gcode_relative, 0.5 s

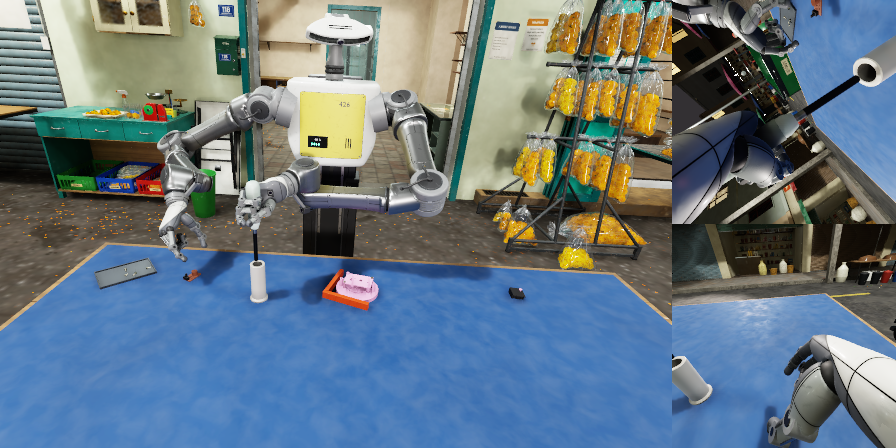R 498 -362 97, 17 57 -81, 93 -36 -6, 43, tips 12 10 131, 17 92 132, 7 47 80, -11 43 71. L 632 -164 261, 99 0 -14, 2 100 9, 0, tips 19 -51 133, 17 -65 134, 7 -41 79, -10 -36 72. Base. Camera 1391 39 628, -90 -1 -43, -3 100 5

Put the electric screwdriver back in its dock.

T1 G91 G1 X-16.7 Y-33.3 Z-16.3 A-0.4 B-0.8 C-6.2 S43.5
